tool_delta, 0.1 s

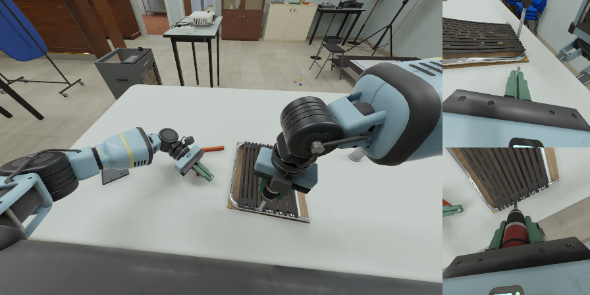R 127 358 159, -1 100 -4, 92 0 -40, 37. L -43 486 269, 76 40 -52, -56 0 -83, 2. Base. Head 5 50. Camera 531, 0 76 65, 100 0 0

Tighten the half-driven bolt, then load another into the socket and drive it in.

R500500498500500497488 L500500500500500500498 B500500500
